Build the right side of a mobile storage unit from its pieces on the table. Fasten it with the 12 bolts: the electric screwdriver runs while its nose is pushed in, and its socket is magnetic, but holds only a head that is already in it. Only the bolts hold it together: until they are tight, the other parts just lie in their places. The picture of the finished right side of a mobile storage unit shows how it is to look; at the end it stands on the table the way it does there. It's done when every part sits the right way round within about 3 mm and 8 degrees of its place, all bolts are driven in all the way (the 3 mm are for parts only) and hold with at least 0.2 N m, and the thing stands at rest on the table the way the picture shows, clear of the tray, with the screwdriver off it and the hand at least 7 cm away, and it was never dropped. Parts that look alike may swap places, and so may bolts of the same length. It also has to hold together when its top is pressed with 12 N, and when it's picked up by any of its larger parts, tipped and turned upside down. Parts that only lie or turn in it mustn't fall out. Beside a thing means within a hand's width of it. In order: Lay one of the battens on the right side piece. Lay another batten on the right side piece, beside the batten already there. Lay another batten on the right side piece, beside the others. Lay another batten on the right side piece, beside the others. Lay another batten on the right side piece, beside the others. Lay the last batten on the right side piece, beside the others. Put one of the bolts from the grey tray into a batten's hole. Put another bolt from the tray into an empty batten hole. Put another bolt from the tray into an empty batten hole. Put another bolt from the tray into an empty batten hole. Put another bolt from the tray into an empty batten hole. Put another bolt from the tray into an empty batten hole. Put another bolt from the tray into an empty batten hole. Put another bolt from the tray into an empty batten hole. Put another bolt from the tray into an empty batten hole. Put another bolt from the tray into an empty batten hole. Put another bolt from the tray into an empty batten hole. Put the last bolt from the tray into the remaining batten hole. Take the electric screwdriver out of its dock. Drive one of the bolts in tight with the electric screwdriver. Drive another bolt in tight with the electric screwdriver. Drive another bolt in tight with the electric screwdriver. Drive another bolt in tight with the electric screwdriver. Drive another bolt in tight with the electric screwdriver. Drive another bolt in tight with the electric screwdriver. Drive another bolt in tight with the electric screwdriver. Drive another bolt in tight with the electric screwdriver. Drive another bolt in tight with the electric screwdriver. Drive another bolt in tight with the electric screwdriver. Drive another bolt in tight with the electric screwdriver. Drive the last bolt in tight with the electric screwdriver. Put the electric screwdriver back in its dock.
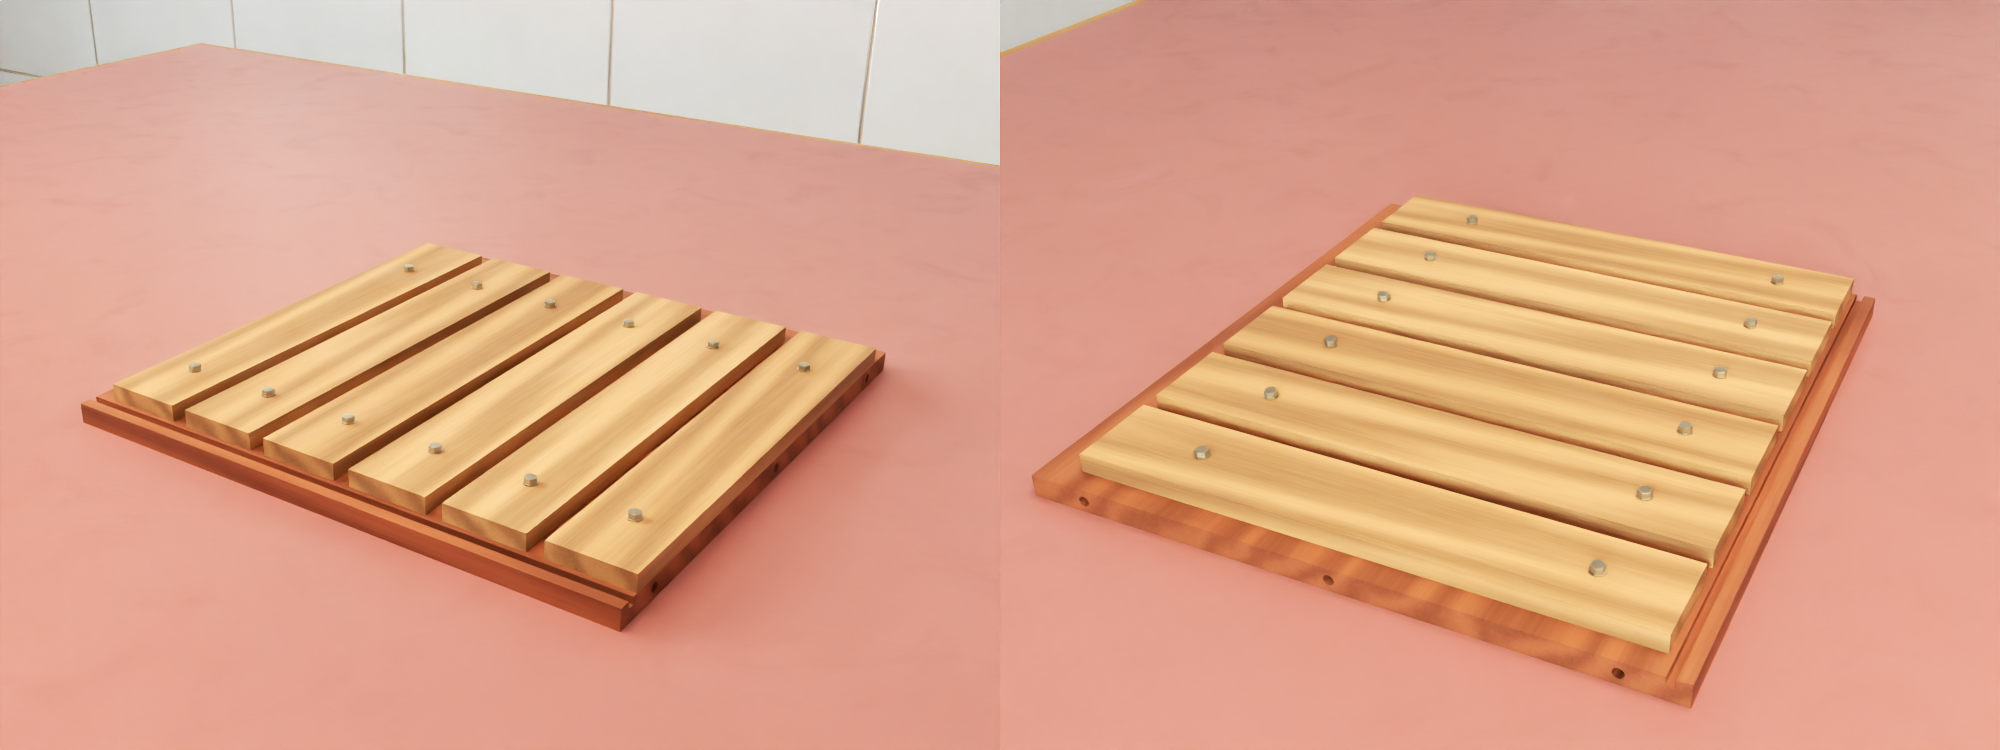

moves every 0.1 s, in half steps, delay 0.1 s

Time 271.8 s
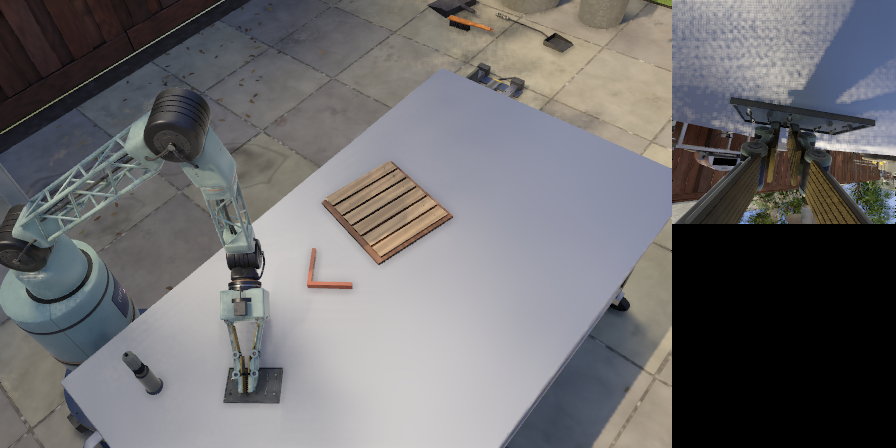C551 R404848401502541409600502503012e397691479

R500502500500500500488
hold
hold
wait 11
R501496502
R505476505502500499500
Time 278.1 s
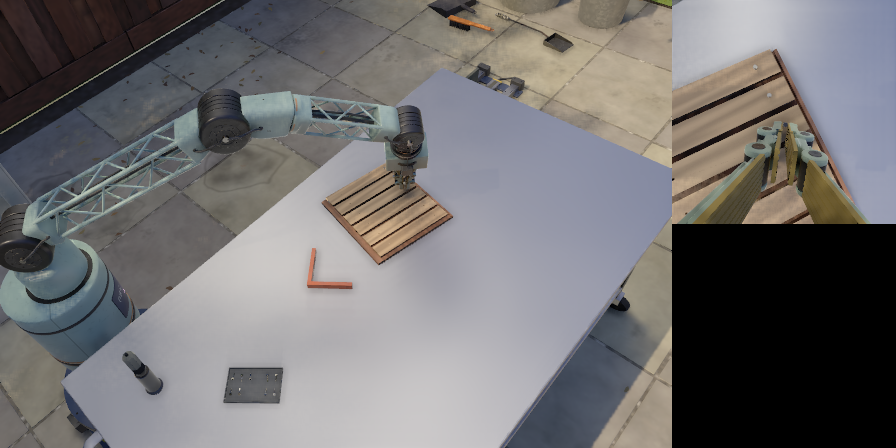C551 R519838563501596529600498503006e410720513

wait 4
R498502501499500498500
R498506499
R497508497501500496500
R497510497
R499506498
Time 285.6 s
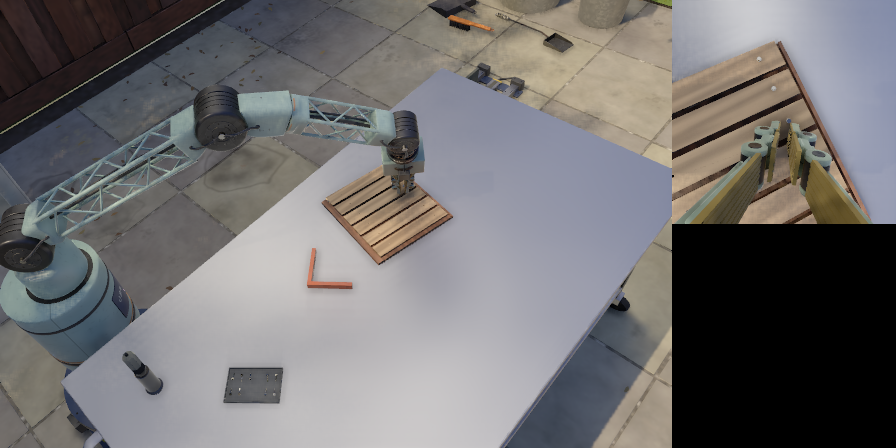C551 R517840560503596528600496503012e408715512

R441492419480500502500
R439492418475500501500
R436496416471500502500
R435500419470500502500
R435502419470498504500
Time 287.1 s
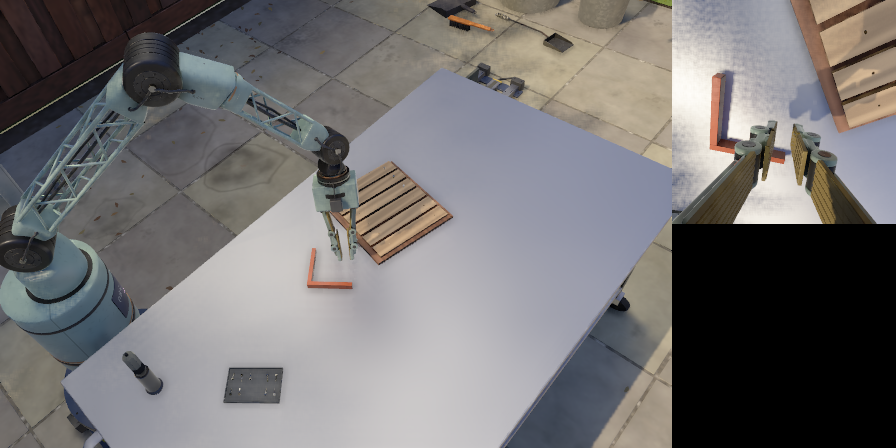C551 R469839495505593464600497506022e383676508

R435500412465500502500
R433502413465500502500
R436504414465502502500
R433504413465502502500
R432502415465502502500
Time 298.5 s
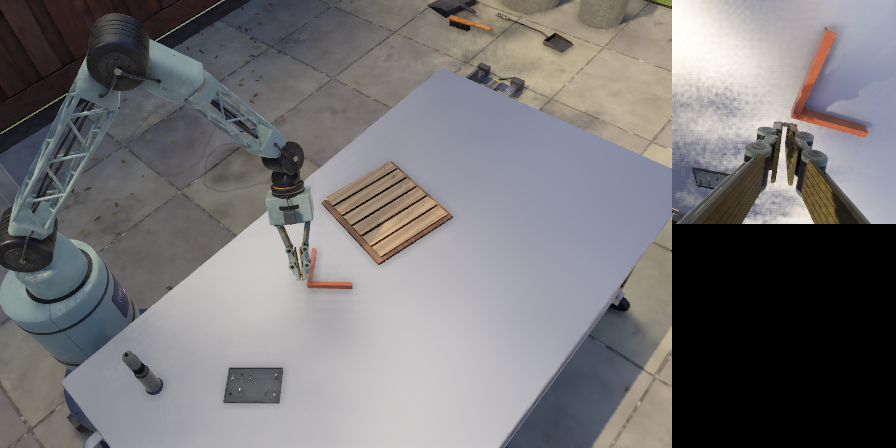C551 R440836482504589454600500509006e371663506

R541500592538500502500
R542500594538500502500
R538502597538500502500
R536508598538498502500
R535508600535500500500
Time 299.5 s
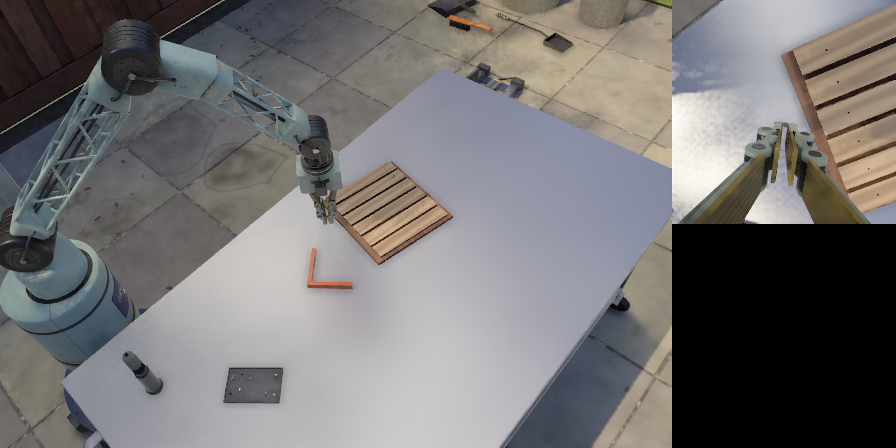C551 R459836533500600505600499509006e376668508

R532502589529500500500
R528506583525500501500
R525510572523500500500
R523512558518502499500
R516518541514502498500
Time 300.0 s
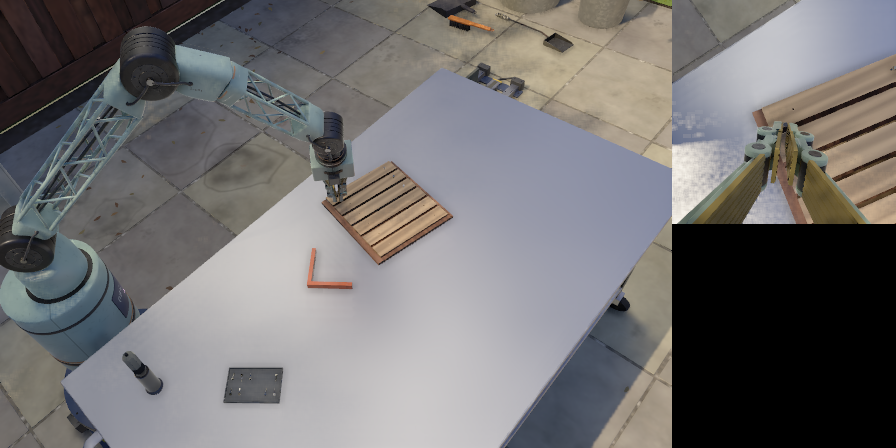C551 R466836554499597524600499509006e382675511

R512518528510500499500
R508514514
hold
R500500500
hold
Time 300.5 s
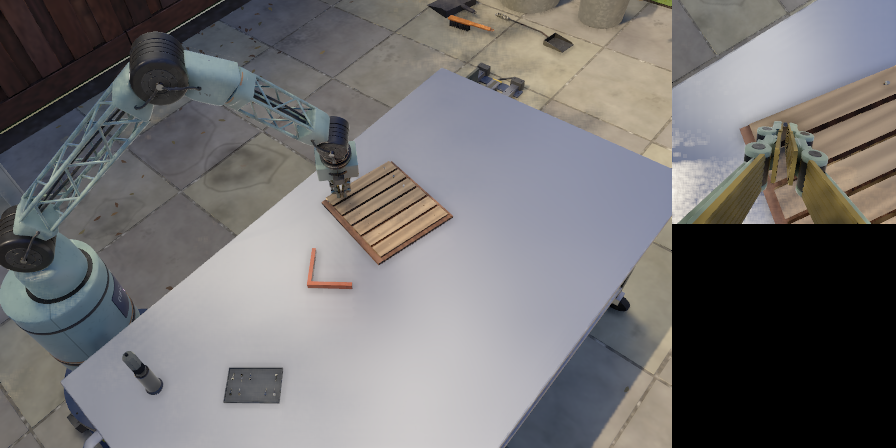C551 R468839559499596529600498509006e385679512

hold
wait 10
R498502499499500498500
R496504499501502496500
R496506499
R498506499
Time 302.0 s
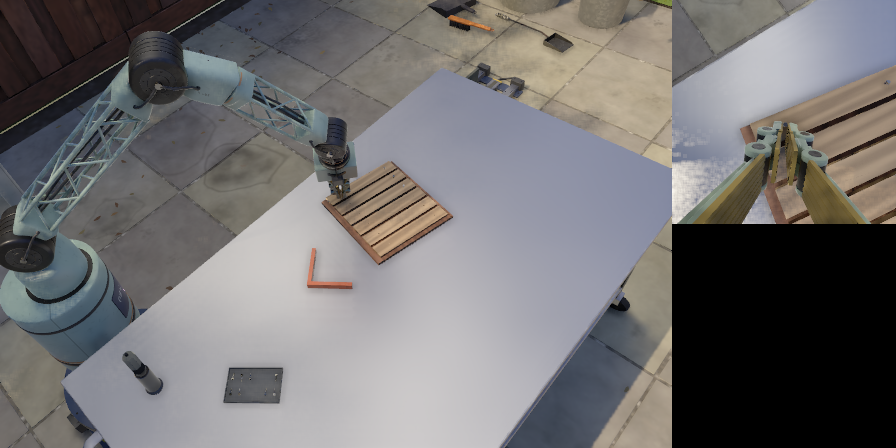C551 R468840559501596529600497508006e384678512

R498508501
R498506501
R500504500
R500506500
hold
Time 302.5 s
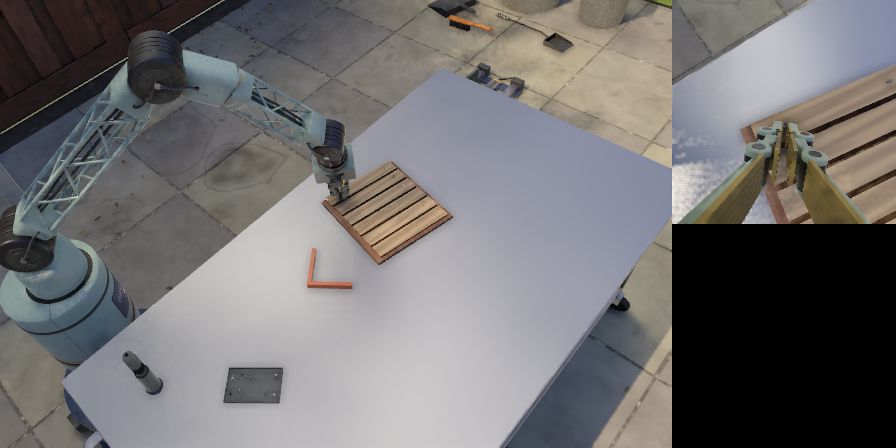C551 R467841559501596530600496508006e384678512

R500508500
R500500500
hold
hold
hold
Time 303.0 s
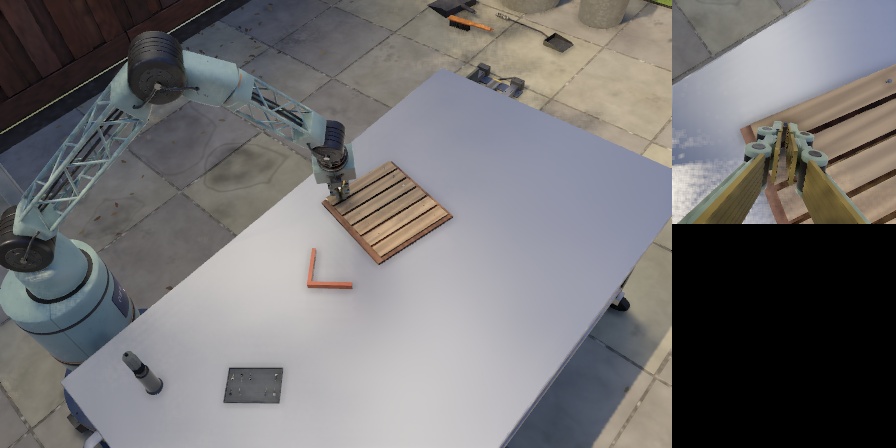C551 R467841559501595530600496508006e384678512

hold
hold
hold
hold
hold
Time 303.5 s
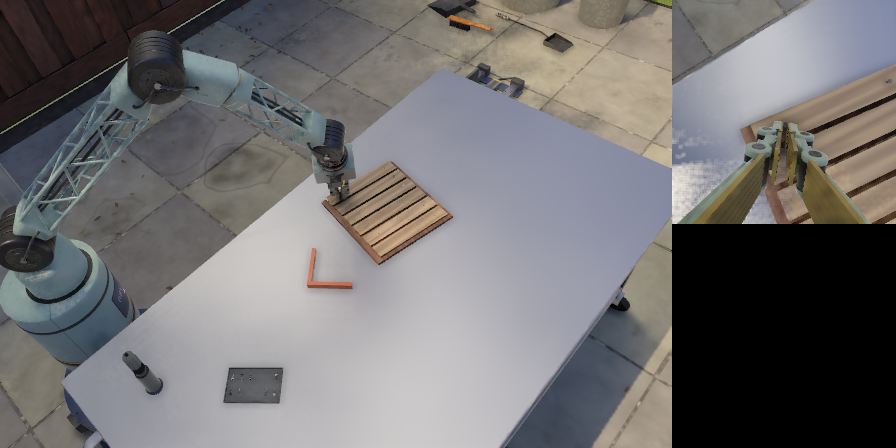C551 R467841559501596529600496508006e384678512

hold
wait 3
R500498500
R500494500
hold
hold
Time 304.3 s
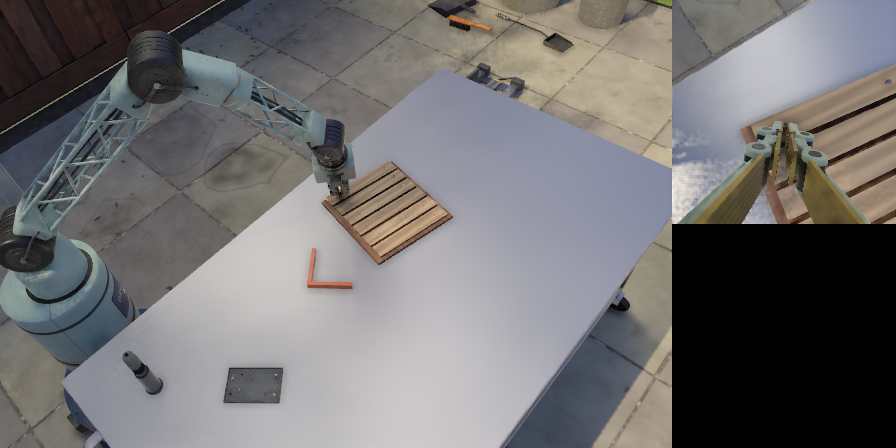C551 R467840559501596529600496508006e384678512

R501502502
hold
R500502500
R499502498
R499504498
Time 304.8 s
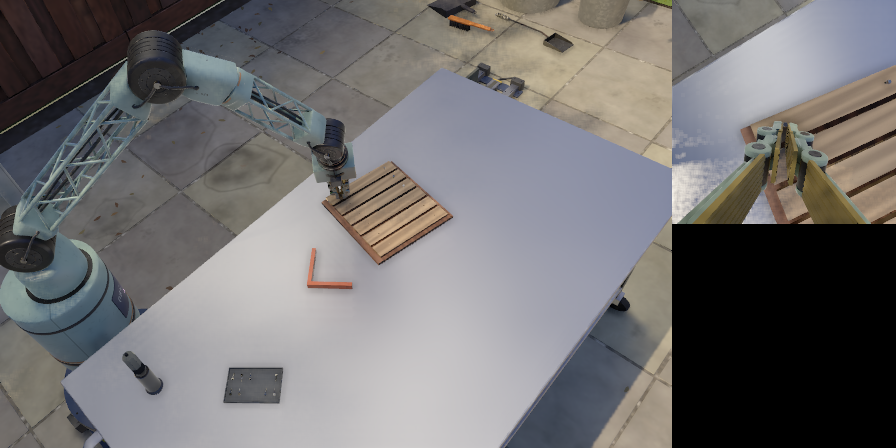C551 R467840559501596529600496508006e384678512

R500506500
R501506502
R501506502
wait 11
R500504500
R500502500
R502500499
R502496499
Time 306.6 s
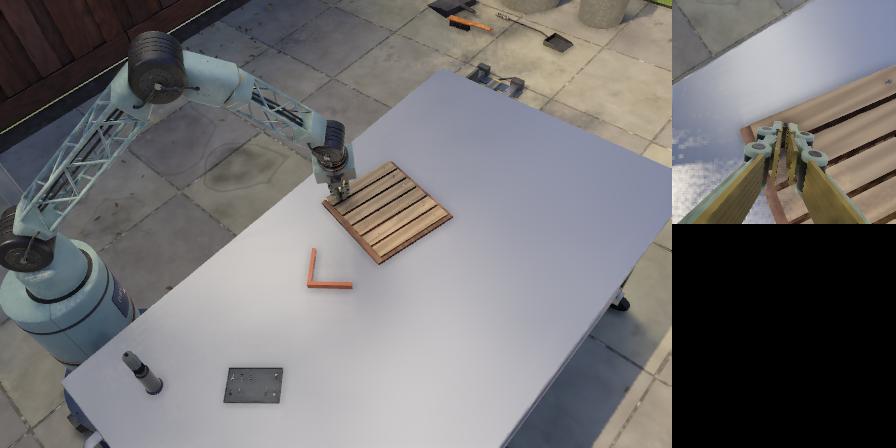C551 R468841559501595530600496508006e384678512

R502494499
hold
hold
R500504500
R500504500
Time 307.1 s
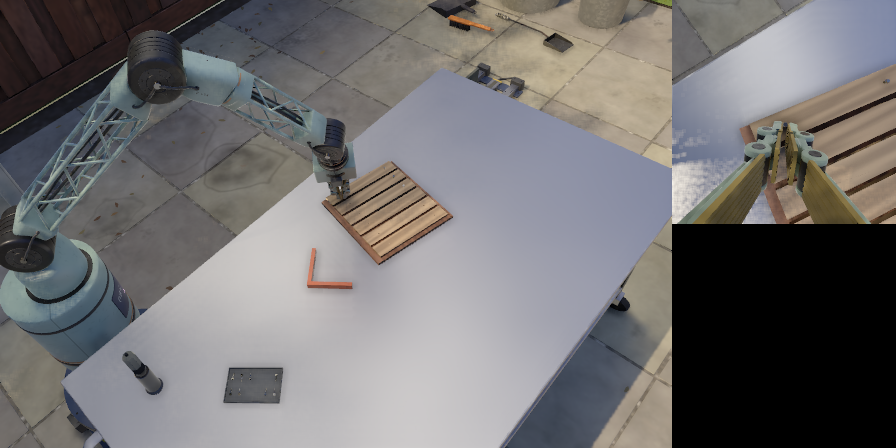C551 R468840559501596529600496508006e384678512

R500506500
R500504500
R500506500
hold
hold
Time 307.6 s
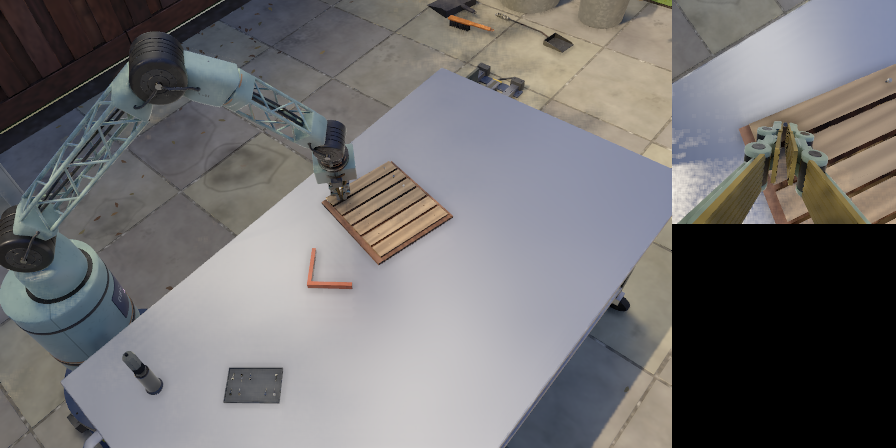C551 R468841559501596529600496508006e385679512

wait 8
R500500500500500500514
R500500500500500500506
hold
hold
R499498498
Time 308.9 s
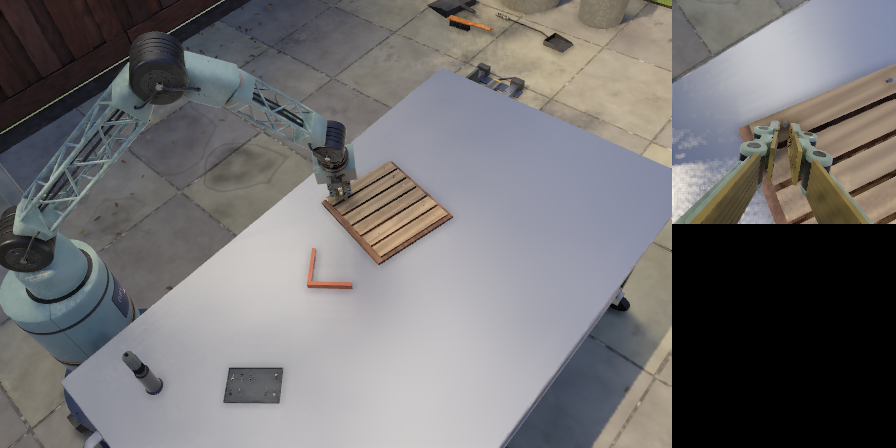C551 R468842559501596530600496508011e385679512

R492488488498500499500
R484478473494500500500
R471476450487500499500
R465486427482500501510
R456494411477502500500
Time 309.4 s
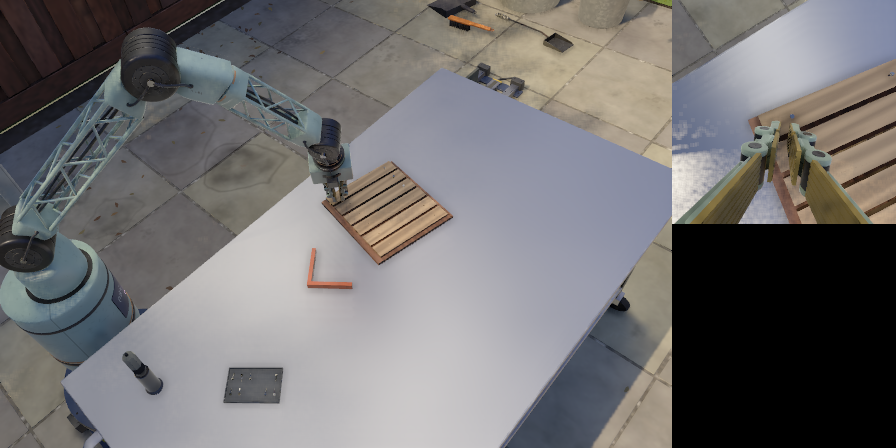C551 R465838554502597526600496508012e381674510

R452500404473502501500
R447500403470502502500
R447498403465500502500
R448496405463500502500
R451496408463502502500
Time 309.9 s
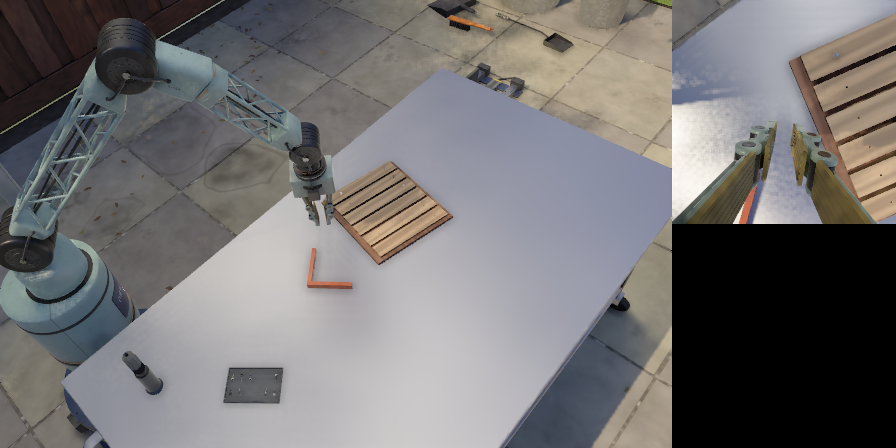C551 R452838529503600506600497507022e373665506

R453498407461502503500
R452498406459502503500
R454500405459502501500
R453502403459502501500
R454504405459502501500
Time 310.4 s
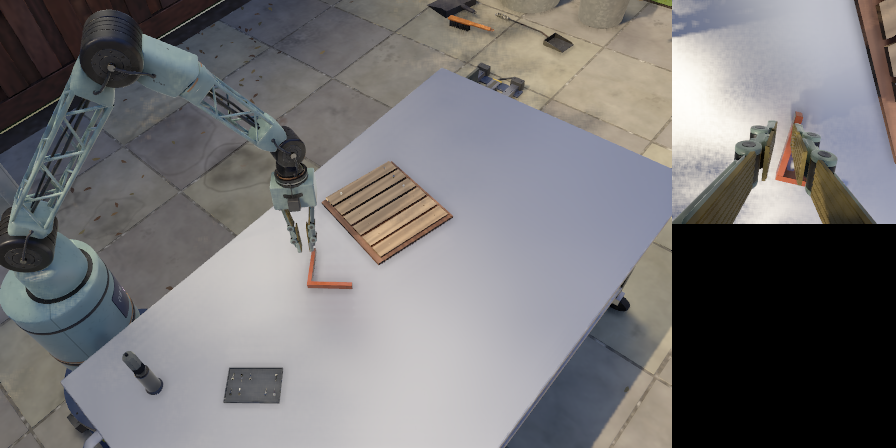C551 R440838504502597477600499506022e368660506

R454504405459502501500
R451500408459504501500
R449498409459504501500
R449498409459502501500
R448500407459502501500
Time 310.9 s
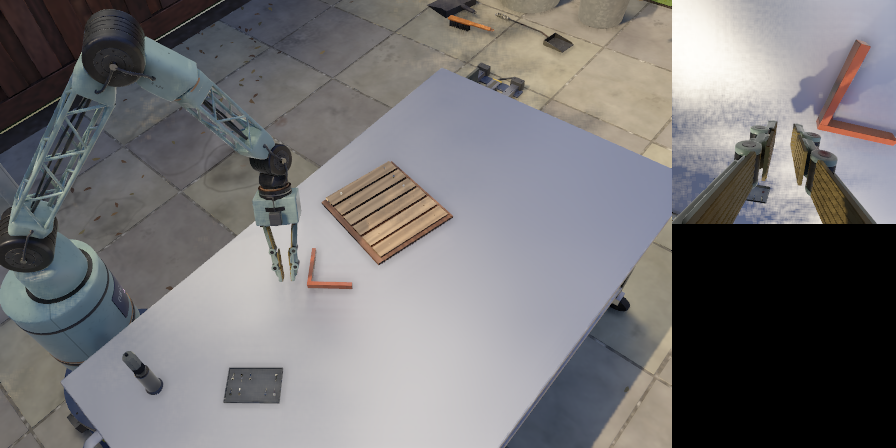C551 R427839479501586449600501503022e369661508

R450502406461502501500
R454504405461502501500
R454502405463502500500
R452502406465502500500
R452502404465502502500
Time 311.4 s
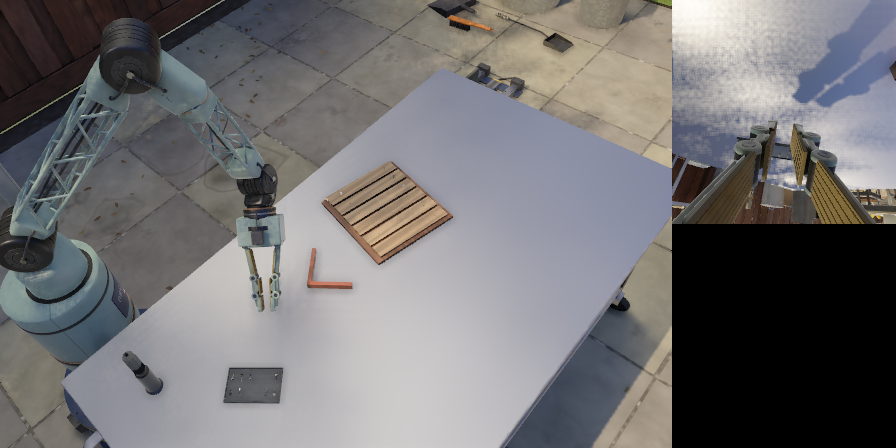C551 R415839454500567426600501501022e376668508

R454504405467502501500
R459508414471502500500
R464510425475502501500
R470518440480502502500
R478524452484502501500
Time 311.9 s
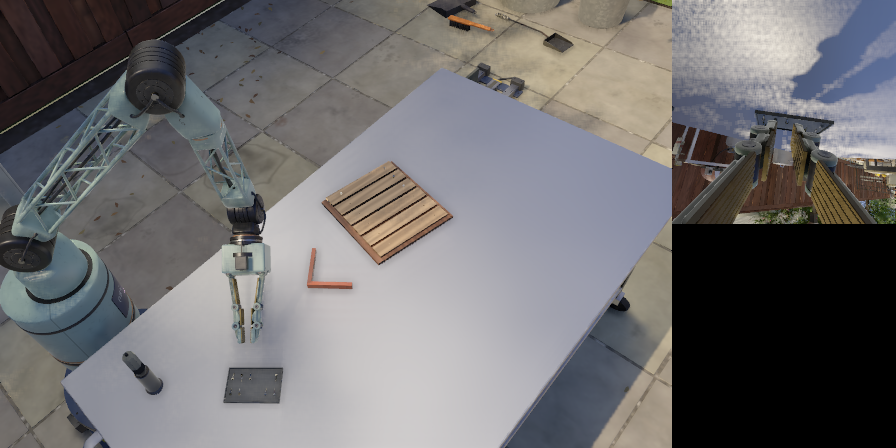C551 R403841431499549413600501499022e387679502

R486518473487500499500
hold
hold
hold
hold
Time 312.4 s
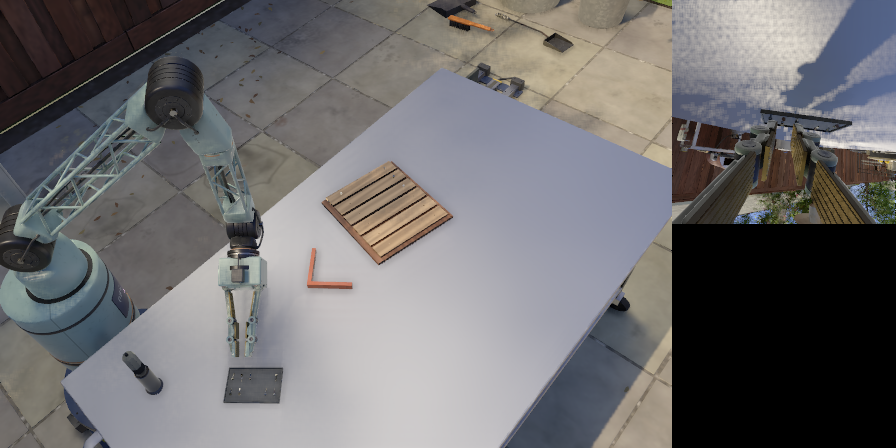C551 R400844424499541409600501499022e393687500

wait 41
R500500500500500500490
R499504488
R499506469
R499508454
R499506454
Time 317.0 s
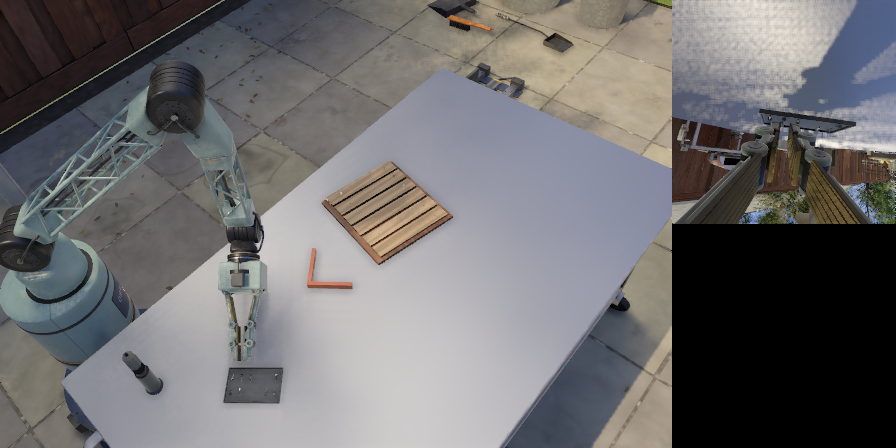C551 R400845420498541409600501499012e394688498

R497508461500500500500
R496510470
R497508482500500500500
hold
hold
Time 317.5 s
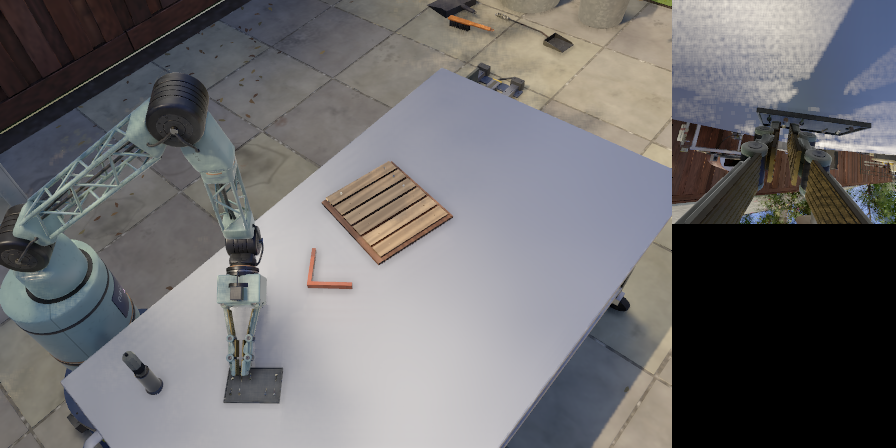C551 R399847412498542409600501498012e396690489

R500500500
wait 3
R500502500
R500504500
R500506500
R500506500
R500506500
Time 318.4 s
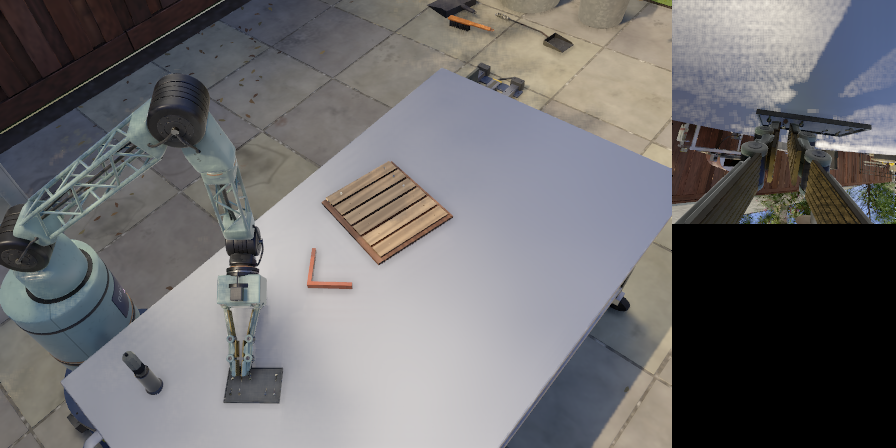C551 R399847412498542409600501498012e397690489

R500504500
hold
R501500502500500500488
hold
hold
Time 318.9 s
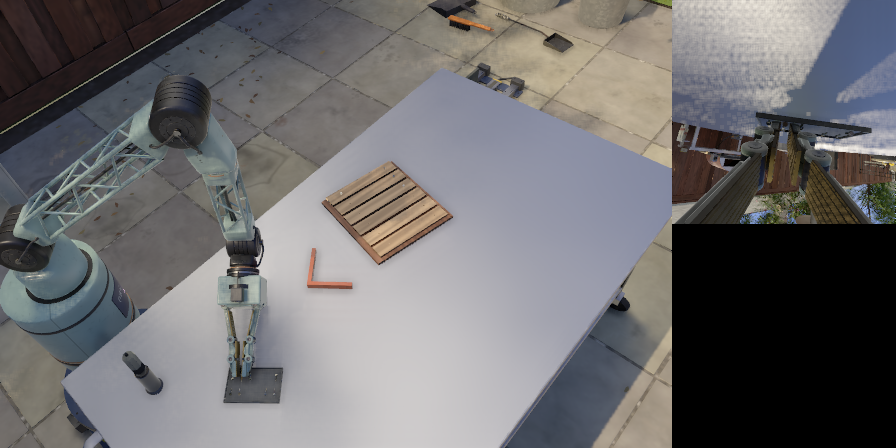C551 R399848412498541409600501498012e397691489

hold
hold
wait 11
R500498500
R503482503502500499500
R507462510504500499500
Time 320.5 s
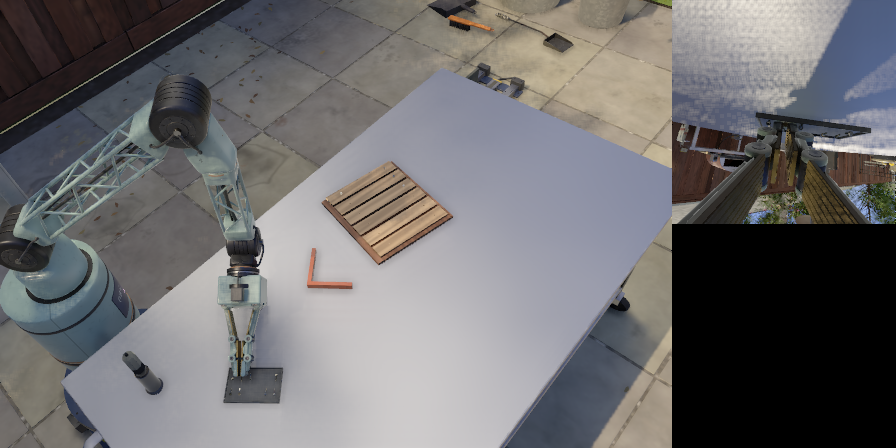C551 R399848412498541409600501498005e397691490

R526456532508500500500
R548462553515500500500
R568474570517502501500
R576484576521502500500
R581494581522500498500
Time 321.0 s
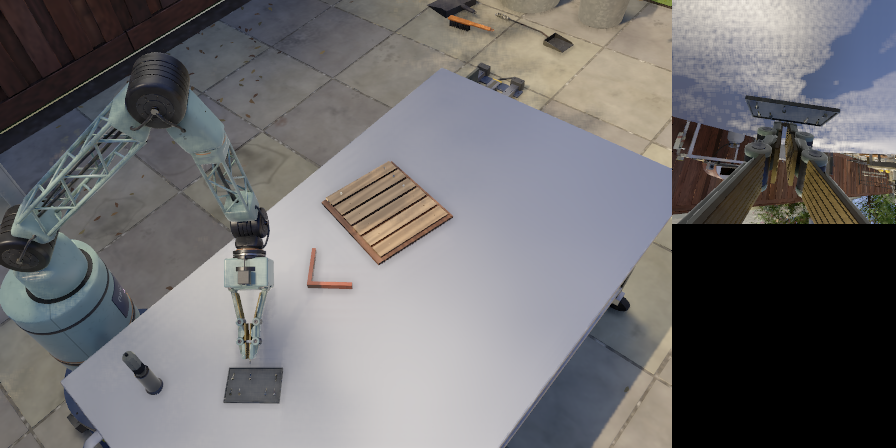C551 R408839422497549413600502498005e387679494

R579498581524498497500
R575500580526498497500
R571498580526498497500
R570496578528498496500
R572498577529498498500
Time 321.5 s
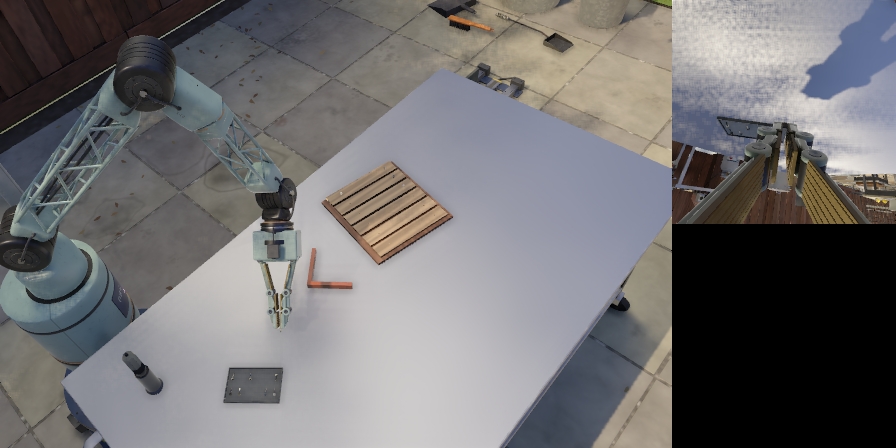C551 R427838444497564424600501497005e382673501

R575496579530498498500
R576494578530498498500
R578494577530498496500
R578498575530498496500
R576498576530500498500
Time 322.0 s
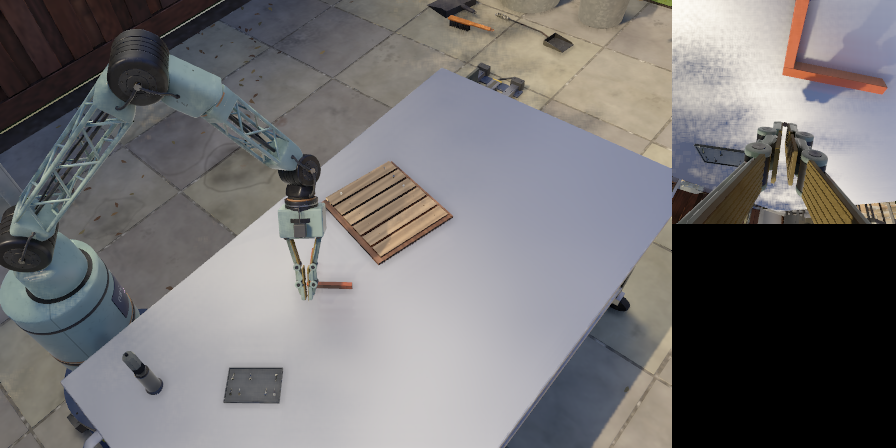C551 R446836465498580440600501498005e379671503

R574496577532500497500
R575498579532498497500
R575500579532498495500
R577504580532500495500
R578506577532500495500
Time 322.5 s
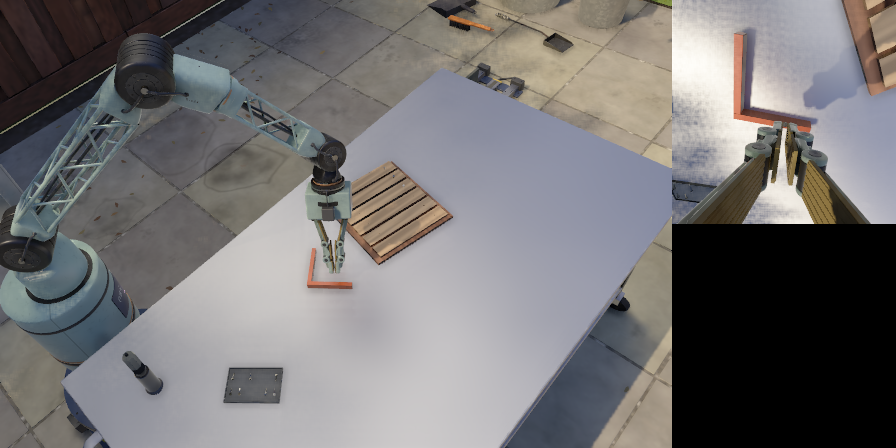C551 R465835485499592461600501498005e382674503

R578506575532500497500
R573506575532498497500
R570504576532500495500
R570502576530500496500
R574502577530500496500
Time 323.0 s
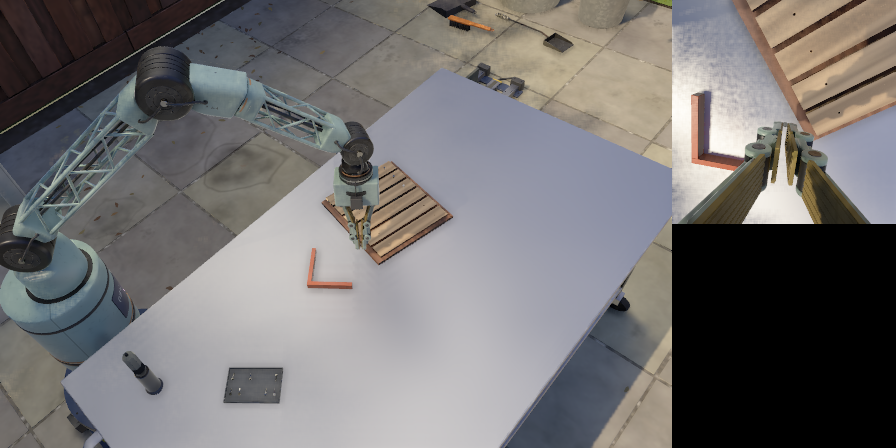C551 R484835506499599485600500498005e390683503

R576506578530500496500
R575506579530500496500
R573504581528500496500
R574502583528500496500
R576504582526500497500
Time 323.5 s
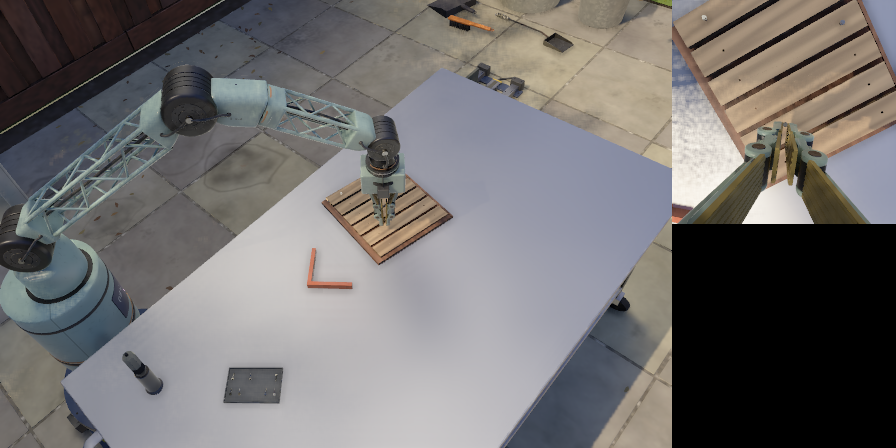C551 R503834527500600507600500498005e400697503

R572508577526500495500
R566510571524500495500
R557510561520502496500
R548512553516502498500
R534518538512502497500
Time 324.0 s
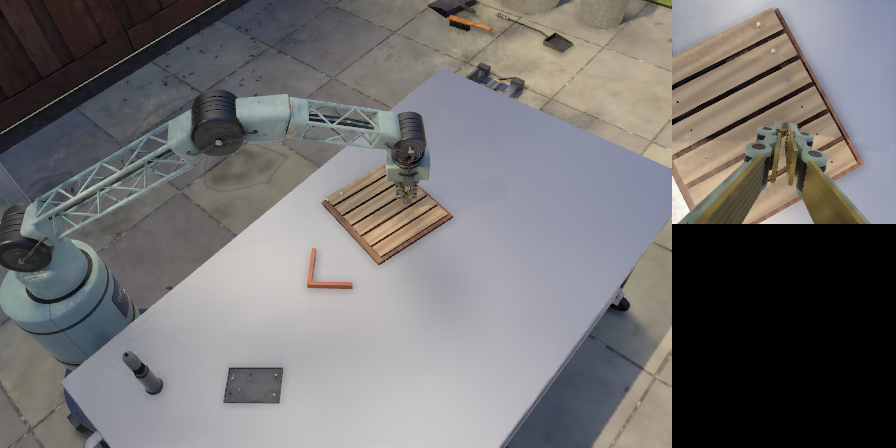C551 R521835546501597523600499498005e410717506

R524524524510500497500
R511520509
R504510501
hold
hold
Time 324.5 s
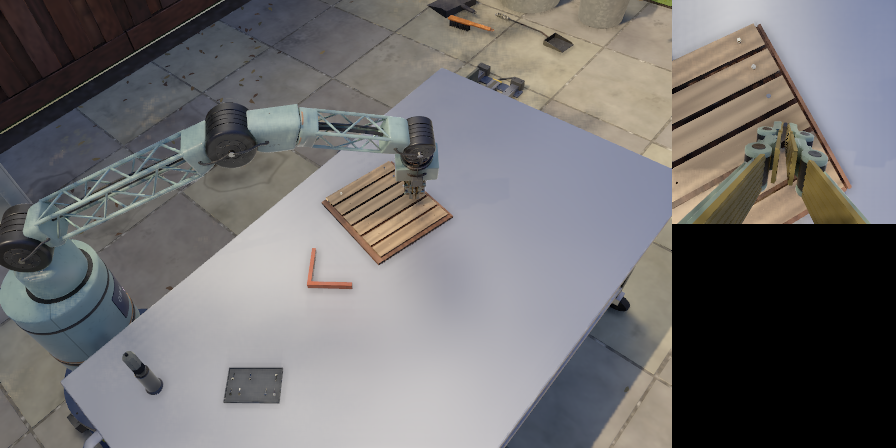C551 R526838552502596529600498498005e413726507

hold
hold
hold
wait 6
R498504501
R499508502499500498500
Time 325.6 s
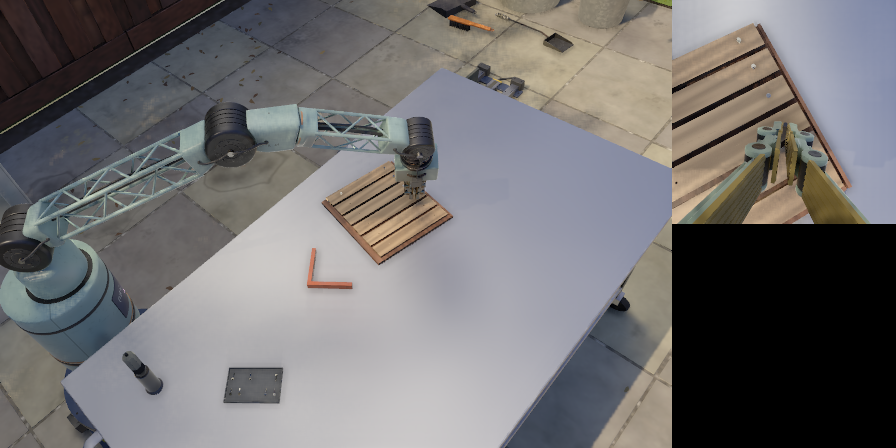C551 R526838551502596529600498498005e413725507

R499510502
R501508502
R500506500
R500504500
R500504500
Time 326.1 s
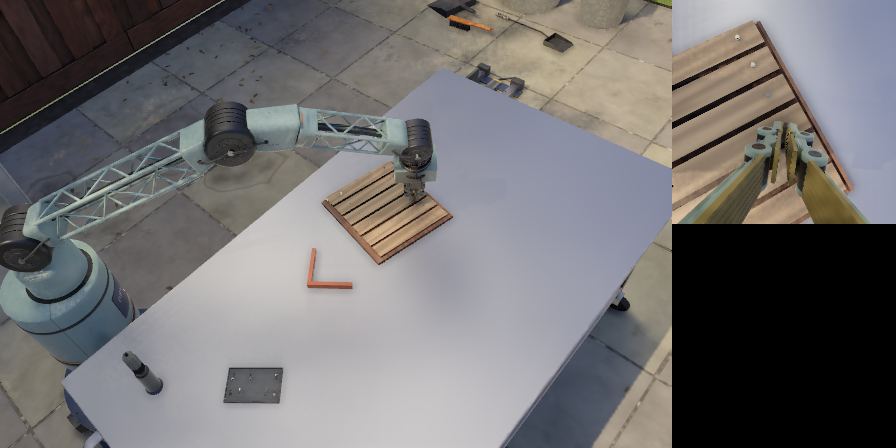C551 R526840552503596529600498498005e413725507

R500506500
R500506500
R500506500
hold
hold
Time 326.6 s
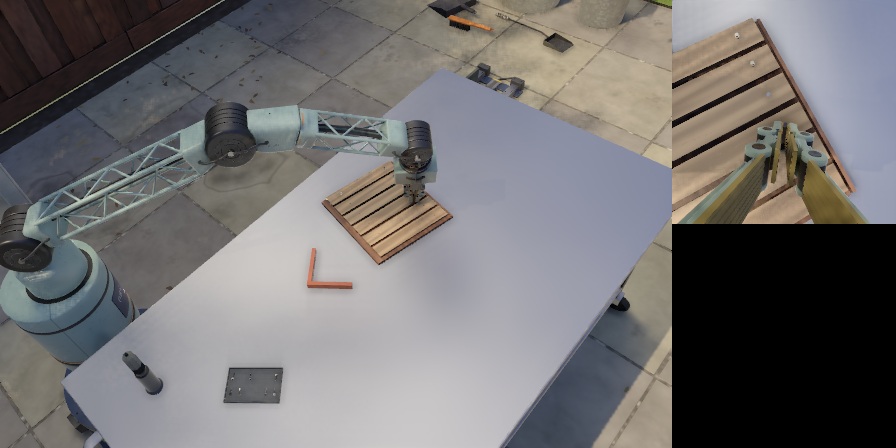C551 R526842552503596529600497498005e413726507

hold
hold
hold
hold
hold
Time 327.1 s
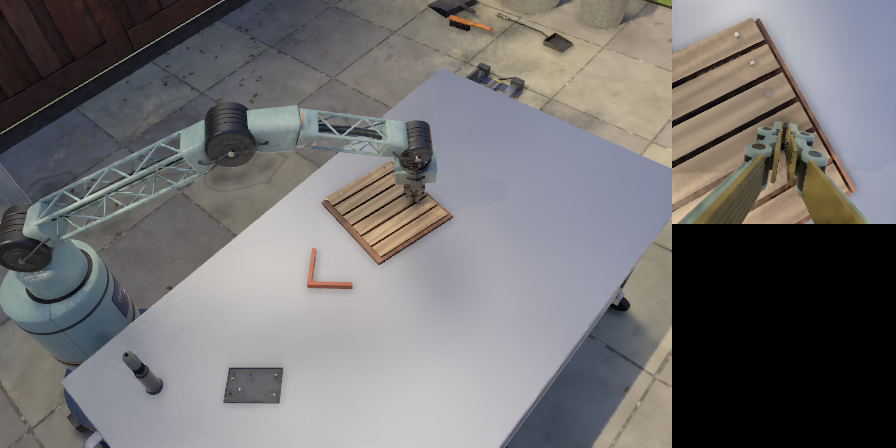C551 R526842552503596529600497498005e413726507

hold
hold
hold
R500500500500500500514
R500500500500500500506
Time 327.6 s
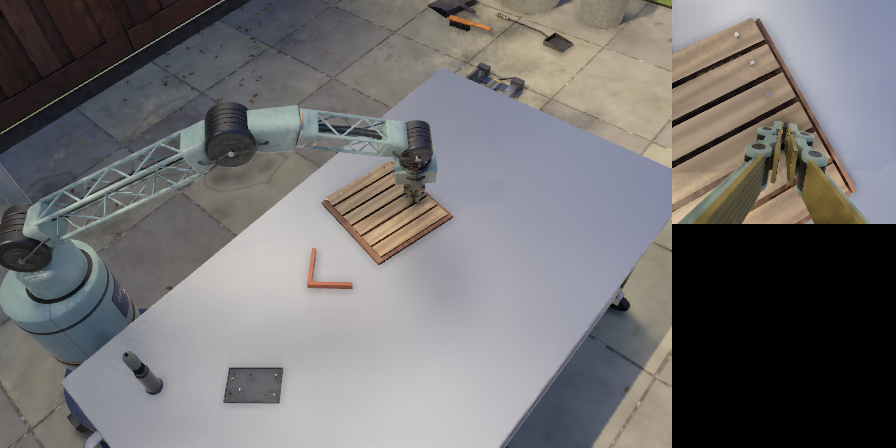C551 R526842552503596529600497498005e413726507

hold
hold
hold
hold
R496496495
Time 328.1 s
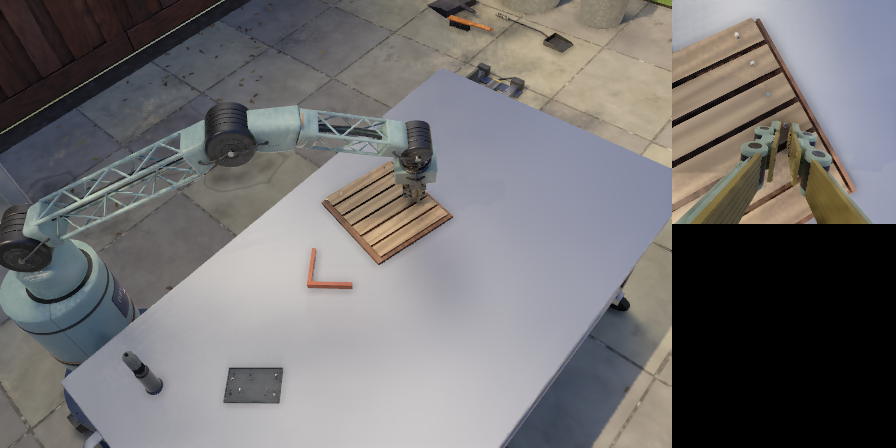C551 R526842552503596529600497498012e413726507

R487484485496500501500
R474474468492500500500
R455478446487500499500
R440488428482500501510
R435496419475500501500
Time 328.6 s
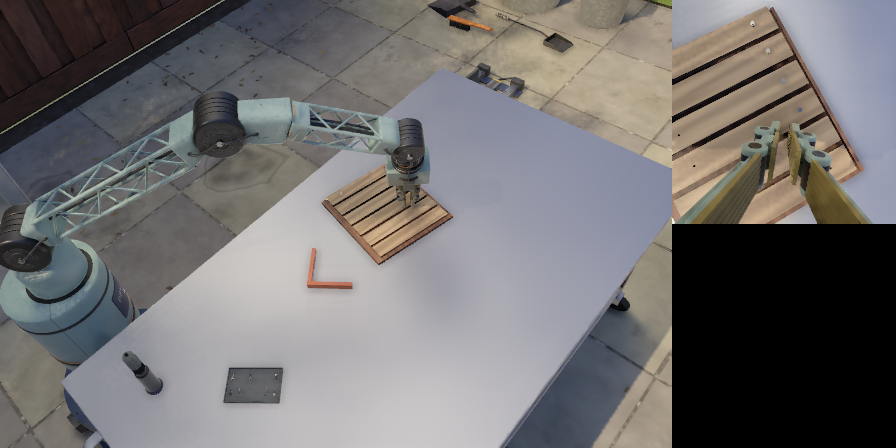C551 R519838543504597524600497498012e409716505

R433498417471500502500
R430496416470500504500
R430494414470500504500
R428492417468498505500
R426494417466498504500
